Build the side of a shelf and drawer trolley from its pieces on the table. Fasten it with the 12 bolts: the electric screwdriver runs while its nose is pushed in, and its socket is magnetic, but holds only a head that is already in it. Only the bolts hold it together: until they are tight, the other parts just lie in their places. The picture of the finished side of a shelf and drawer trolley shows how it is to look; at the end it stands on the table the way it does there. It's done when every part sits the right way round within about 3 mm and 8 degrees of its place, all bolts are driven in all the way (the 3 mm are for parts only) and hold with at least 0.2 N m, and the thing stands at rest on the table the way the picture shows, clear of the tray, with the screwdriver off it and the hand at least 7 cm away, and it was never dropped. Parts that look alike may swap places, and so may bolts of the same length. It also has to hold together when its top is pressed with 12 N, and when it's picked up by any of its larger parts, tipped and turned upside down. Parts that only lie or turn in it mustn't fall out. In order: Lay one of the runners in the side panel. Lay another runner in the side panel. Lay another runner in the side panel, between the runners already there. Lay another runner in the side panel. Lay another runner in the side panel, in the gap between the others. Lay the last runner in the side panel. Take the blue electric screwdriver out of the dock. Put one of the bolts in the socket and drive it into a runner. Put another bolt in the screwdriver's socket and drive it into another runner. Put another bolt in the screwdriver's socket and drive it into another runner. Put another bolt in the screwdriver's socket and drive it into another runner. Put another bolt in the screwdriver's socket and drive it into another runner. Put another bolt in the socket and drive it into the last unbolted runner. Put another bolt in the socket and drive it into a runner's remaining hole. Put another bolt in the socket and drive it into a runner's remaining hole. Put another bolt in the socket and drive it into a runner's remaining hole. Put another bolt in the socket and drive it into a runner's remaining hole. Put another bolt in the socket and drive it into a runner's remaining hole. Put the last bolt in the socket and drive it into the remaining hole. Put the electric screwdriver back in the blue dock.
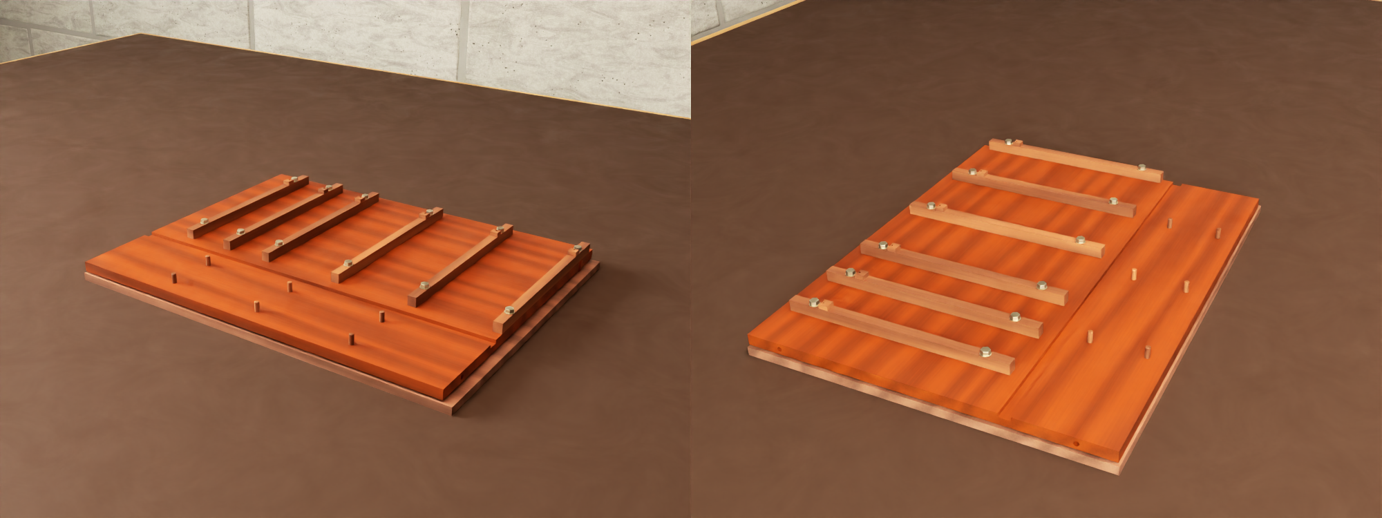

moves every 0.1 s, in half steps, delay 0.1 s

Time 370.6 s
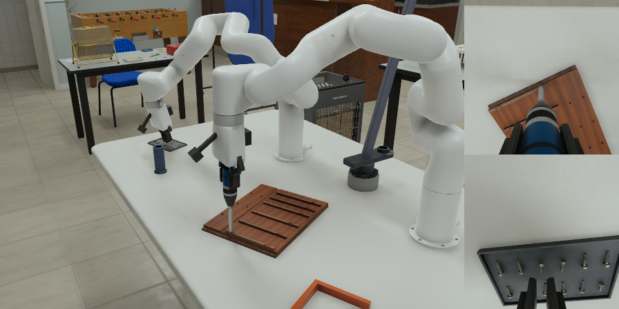C523 R428662691519597516435500576010e501553637 L496625511499600503453497588037e600536507

hold
L506514500
hold
L504516499
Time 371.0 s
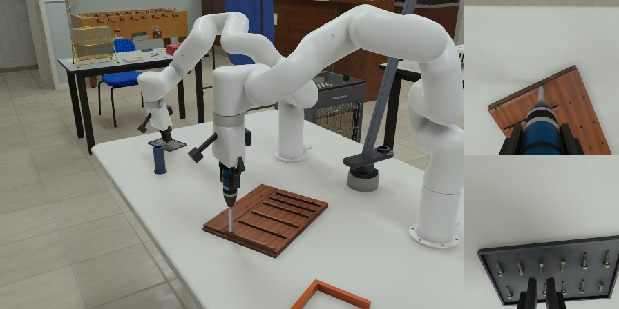C523 R428662691519597516435500576010e501553637 L496625511499600503453497588037e600536507

hold
hold
hold
L506514500
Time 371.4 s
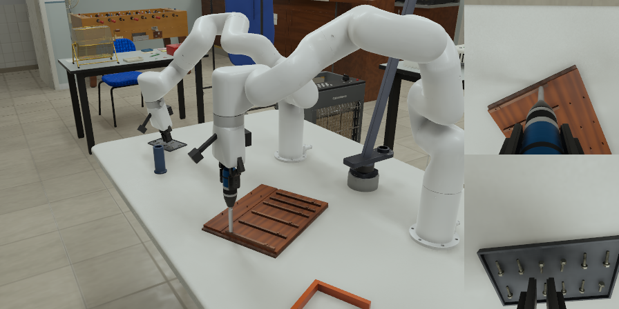C523 R428662691519597516435500576010e501553637 L496625511499600503453496588037e600536506

L506516500
hold
hold
hold
